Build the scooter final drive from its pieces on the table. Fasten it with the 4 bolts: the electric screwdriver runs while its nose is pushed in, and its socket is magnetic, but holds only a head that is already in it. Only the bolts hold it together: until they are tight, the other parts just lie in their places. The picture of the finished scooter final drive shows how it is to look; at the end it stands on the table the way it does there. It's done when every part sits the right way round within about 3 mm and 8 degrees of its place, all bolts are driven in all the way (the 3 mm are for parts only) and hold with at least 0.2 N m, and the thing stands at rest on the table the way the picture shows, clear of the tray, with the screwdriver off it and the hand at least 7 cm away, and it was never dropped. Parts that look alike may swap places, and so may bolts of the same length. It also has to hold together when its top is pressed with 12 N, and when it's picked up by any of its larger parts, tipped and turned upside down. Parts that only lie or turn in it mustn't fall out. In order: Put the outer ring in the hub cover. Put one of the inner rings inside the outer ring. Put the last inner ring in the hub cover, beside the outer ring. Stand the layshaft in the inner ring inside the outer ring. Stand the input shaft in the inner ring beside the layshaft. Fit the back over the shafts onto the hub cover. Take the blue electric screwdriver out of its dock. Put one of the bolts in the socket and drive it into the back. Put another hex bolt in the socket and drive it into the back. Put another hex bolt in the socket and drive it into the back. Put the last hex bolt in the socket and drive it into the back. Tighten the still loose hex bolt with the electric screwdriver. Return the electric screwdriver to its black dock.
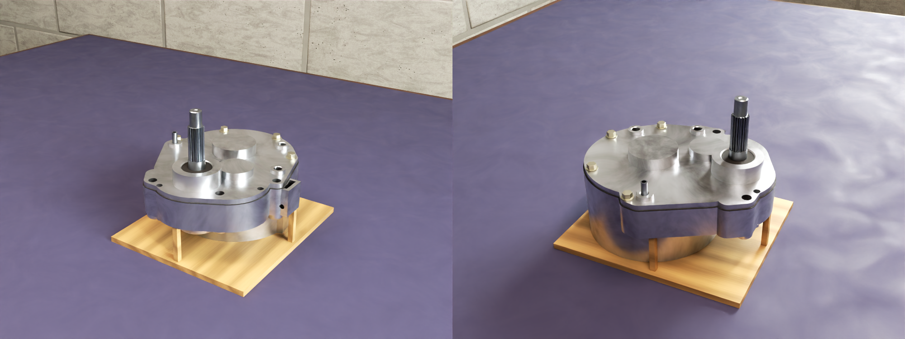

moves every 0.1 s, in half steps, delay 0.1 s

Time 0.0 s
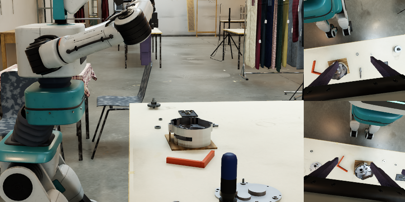C512 R492548628499600501495499600128e487515560 L493557703500600500494500600128e460522763

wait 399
L500500500500500500495
R502502496 L502504500
R507508491e493498485 L506512501500500500482e496498504
R514518477e487492471 L510526503e491498507
R521526466e478490456 L511540507500500500478e487500511
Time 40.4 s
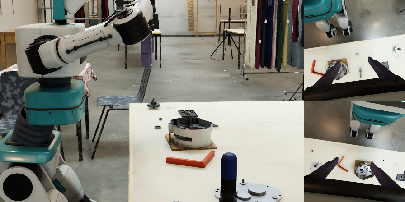C512 R493550626499600501495499600128e486515559 L494559703500600500494500600110e460521763

R526538458e471490447 L515558509e483502514
R531550453e467490447 L519572512500500500476e485508515
R530552455e472500453 L517582512
R528548460 L515590509500500500481
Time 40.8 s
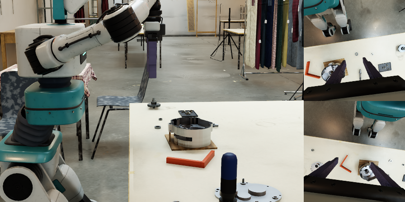C512 R499559617499600501495499600128e480513548 L498573706500600500495500600065e457522765

R519538472 L517592510
R512524483 L517592508500500498492
R505512490 L518590506e500530504
L518590504
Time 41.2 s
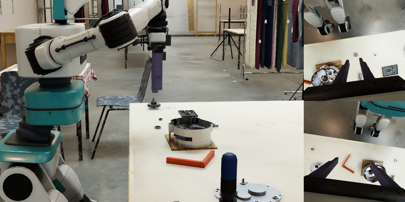C512 R503566611499600501495499600128e478517542 L502596708500600500495500600040e457532767

L520586506
L515582510
L513572511
L511560507500500500503
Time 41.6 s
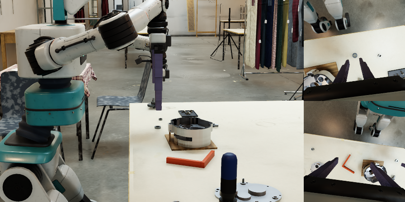C512 R503566611499600501495499600128e478517542 L505612709500600500495500600040e458538767

L510544505
L508528503500500498500
L504514500
L502504500500500500496
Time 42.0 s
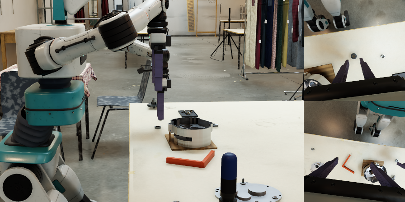C512 R503566611499600501495499600128e478517542 L507621710500600500495500600043e458542766

L500500500500500500500
hold
L500498500500500500506
hold
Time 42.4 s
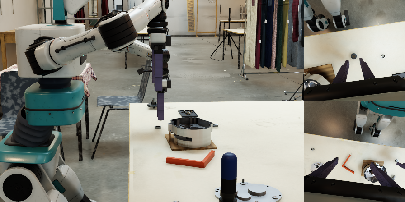C512 R503566611499600501495499600128e478517542 L507621710500600500495500600039e458542766

hold
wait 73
L498504500
L496510498
L492518497
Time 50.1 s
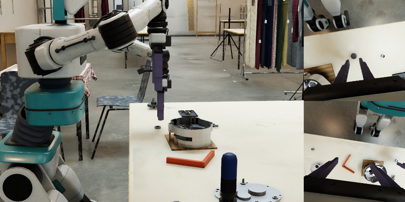C512 R503566611499600501495499600128e478517542 L507621710500600500495500600039e458542766

L490528499
L488534499
L488534497
L490528497
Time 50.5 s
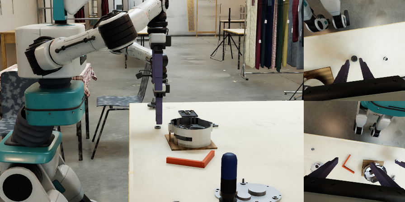C512 R503566611499600501495499600128e478517542 L504627710500600501495499600039e458545767

L496520498e500500500
L498514500
L500510500
L500508500
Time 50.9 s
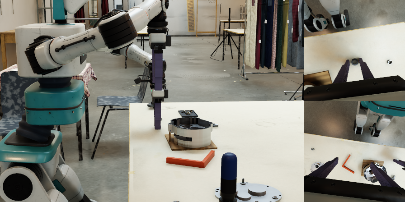C512 R503566611499600501495499600128e478517542 L504631709500600500495500600039e458545766

hold
hold
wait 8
L500498500
L500494500500500500496
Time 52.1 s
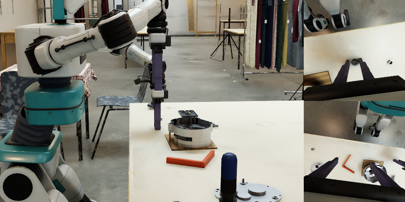C512 R503566611499600501495499600128e478517542 L503631709500600500495500600039e458546766

hold
L500496500
L500498500500500500506
hold
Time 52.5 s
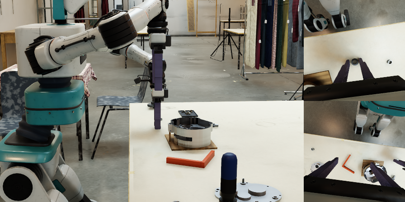C512 R503566611499600501495499600128e478517542 L504631709500600500495500600034e458545767

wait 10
L500500500500500500496
hold
L500500500500500500492
hold
hold
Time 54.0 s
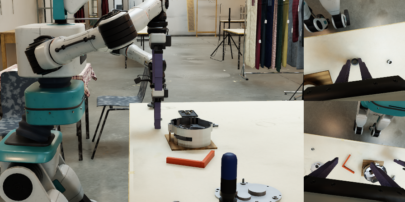C512 R503566611499600501495499600128e478517542 L504631709500600500495500600027e458545767

hold
L500500500500500500490
L500500500500500500490
L500500500500500500490
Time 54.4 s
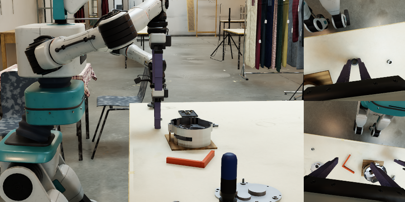C512 R503566611499600501495499600128e478517542 L504631709500600500495500600027e458545767

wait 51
L500498498
L500492498
L502478496
L503464492
L508450483
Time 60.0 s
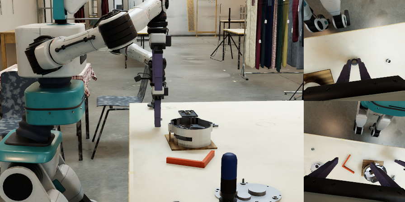C512 R503566611499600501495499600128e478517542 L504627709500600500495500600027e458545767

L515440471
L524436460
L529438453
L532450441
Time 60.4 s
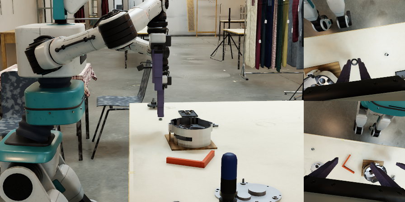C512 R503566611499600501495499600128e478517542 L508614701500600500495500600027e462540763

L539462429
L542474422
L544484416e553486425
Re498496500 L544494416
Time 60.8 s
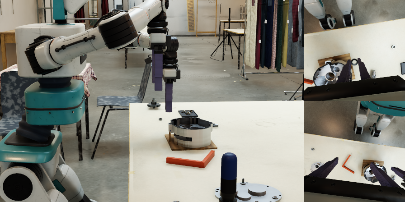C512 R503566611499600501495499600128e478517542 L516607686499600500495500600027e474537751

L542502418e542498420
L537506427
L532502439
L520508456
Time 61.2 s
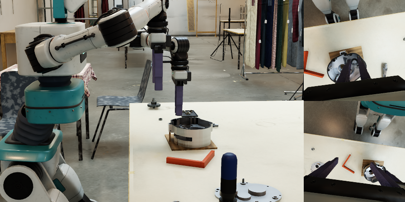C512 R503566611499600501495499600128e478516542 L525607667499600500495500600027e484536730

L517506473
L509504487
hold
hold
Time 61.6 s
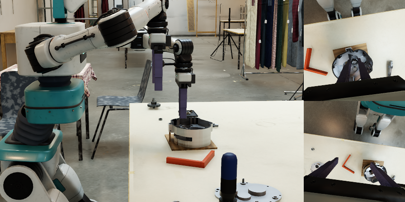C512 R503566611499600501495499600128e478516542 L528607663500600500495500600027e485537726

hold
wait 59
L500502500
L502508500500500496500
L502514500501500492500
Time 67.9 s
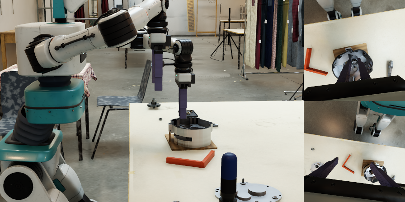C512 R503566611499600501495499600128e477516542 L528608663501600500495500600027e485537726

L502522502501500488500
L502530504502500484500
L502534502499500488500
L502530500499500492500
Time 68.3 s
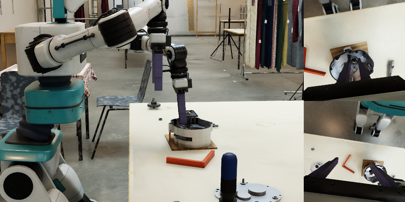C512 R503566611499600501495499600128e477516542 L528614664511599501495500600027e484539729

L500522500
L500514500
L502508498
L500504498
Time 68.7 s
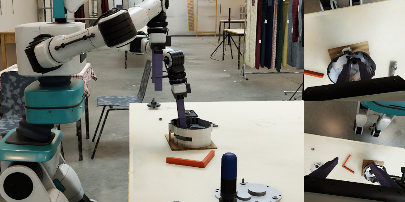C512 R503566611499600501495499600128e477516542 L529618664512599501495500600027e484541729

L500502500
hold
L498502500
hold
hold
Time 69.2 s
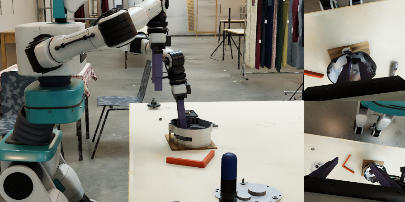C512 R503566611499600501495499600128e477516542 L528618664513599501495500600027e484541729

L498502498
L496502498
L496502500
L498502500499500506500
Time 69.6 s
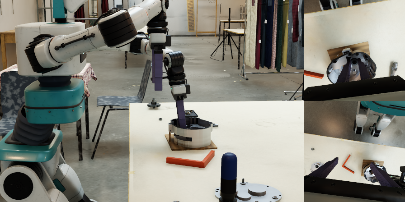C512 R503566611499600501495499600128e478516542 L528619664513599501495500600027e484541729

L498502498499500510500
L500502498499500510500
L502502498499500510500
L502502498499500510500
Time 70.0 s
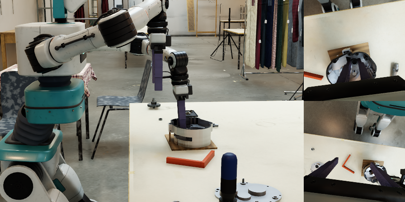C512 R503566611499600501495499600128e478516542 L528619664506600500495500600027e485542728

L502502496499500510500
L502502496499500508500
L502502498500500504500
hold
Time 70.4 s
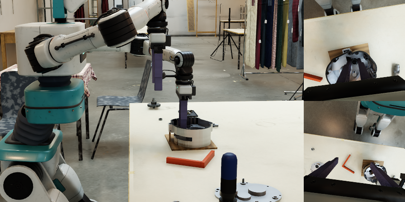C512 R503566611499600501495499600128e478516542 L528619664498600500495499600027e485542724

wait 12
L502502498500500500507
hold
L502502498498500500514
hold
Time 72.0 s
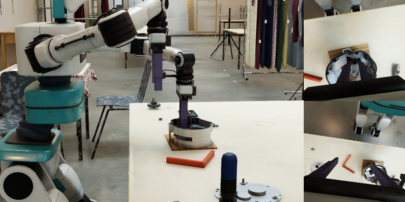C512 R503566611499600501495499600128e477516542 L528619664498600500495500600041e486543724

L502502498500500500487
hold
hold
hold
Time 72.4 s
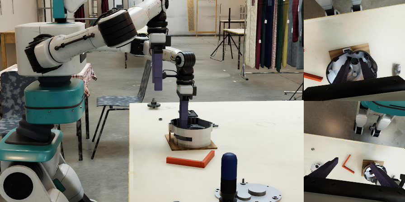C512 R503566611499600501495499600128e477516542 L528619663498600500495500600031e486543724

hold
hold
L500502502500500500504
hold
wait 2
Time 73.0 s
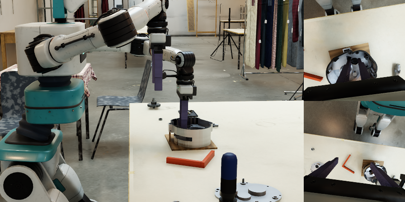C512 R503566611499600501495499600128e477516542 L528619663498600500495500600032e486543724

hold
L500498500
L500494500
L502484500
L506474499
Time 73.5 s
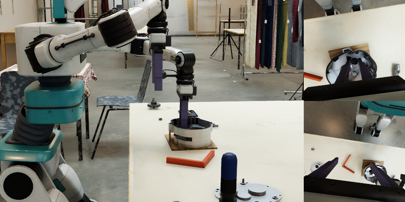C512 R503566611499600501495499600128e477516542 L528619664498600500495500600032e486542724

L506466499
L504464498
L504468500
L506478501
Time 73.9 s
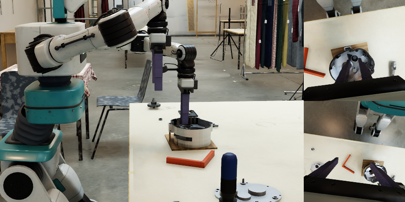C512 R503566611499600501495499600128e477516542 L529612664498600500495500600032e486539724

L504488500
hold
hold
L500500500
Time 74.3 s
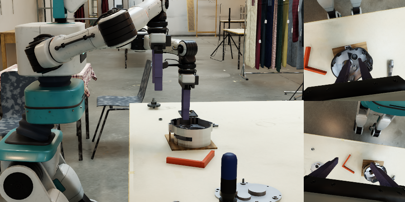C512 R503566611499600501495499600128e477516542 L530609664498600500495500600032e486538723

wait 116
L500500502
L499498508
L496496516
L491494529
L488490545500500500503
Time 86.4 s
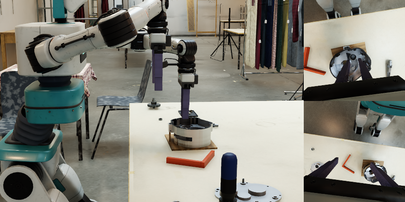C512 R503566611499600501495499600128e477516542 L529608666498600500495500600032e485537725

L484488563
L483488577500500500500
L480492586500500500495
L477494590500500500494
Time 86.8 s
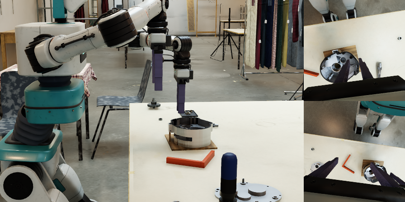C512 R503566611499600501495499600128e477516542 L525606683499600500495500600035e479536742

L477496588
L476500584502500500500
L476508584
L477514588
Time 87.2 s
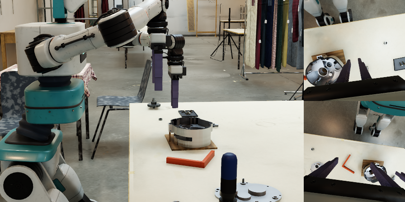C512 R503566611499600501495499600128e477516542 L520606702500600500494500600029e469536757

L479520590500500500500
L477526590e445504551
L476530586
L476532580
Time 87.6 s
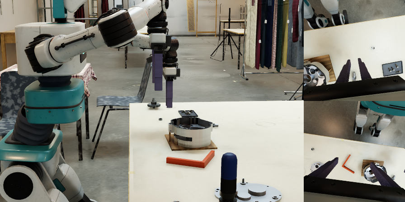C512 R503566611499600501495499600128e477516542 L516610720500600500494500600029e459538766

L480534578
L487534577
L489530567
L487526555
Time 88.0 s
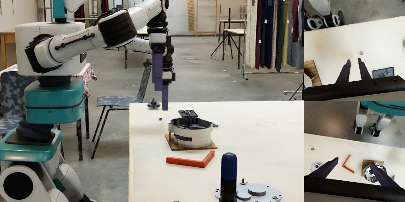C512 R503566611499600501495499600128e477516542 L512618737499600500494500600029e448540773

L488518537502500498500
L494510524
L497506510
hold
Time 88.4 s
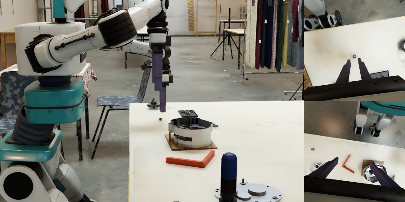C512 R503566611499600501495499600128e477516542 L510621744500600500495500600029e443541776

hold
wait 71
L498502500
L498508502
L494516501
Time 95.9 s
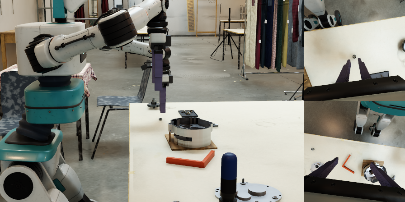C512 R503566611499600501495499600128e477516542 L510622744500600501495499600029e443541776

L490522501
L490526499
L490528499
L494524499
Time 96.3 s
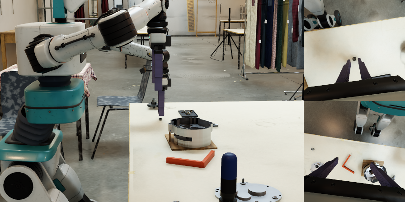C512 R503566611499600501495499600128e477516542 L508627744500600501495499600029e442543776

L498518500
L498512502
L500506502
hold
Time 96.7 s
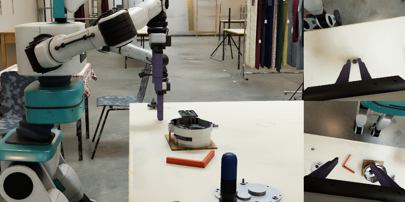C512 R503566611499600501495499600128e477516542 L507630744500600501495499600029e442544776

hold
L500500498500500500491
hold
L500500500
